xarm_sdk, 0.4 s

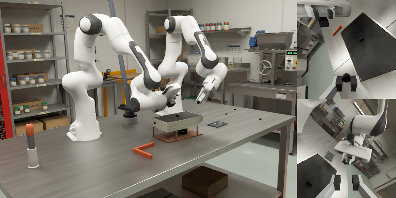R 445 -19 1003, 0 100 0, 70 0 71, 22. L 490 129 959, 1 -79 -61, -71 43 -56, 15. Camera 1541 -1150 1297, -75 64 -19, 65 76 -3
right.set_servo_cartesian([445.0, -18.8, 1003.4, 89.9, -44.7, 180.0])
right.set_gripper_position(231)
left.set_servo_cartesian([489.6, 129.3, 959.3, -137.3, -33.8, -148.2])
left.set_gripper_position(157)

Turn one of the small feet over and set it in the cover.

right.set_servo_cartesian([445.1, -18.7, 1003.4, 90.0, -44.7, 180.0])
left.set_servo_cartesian([457.2, 79.6, 991.2, -104.0, -44.3, -169.8])
left.set_gripper_position(0)
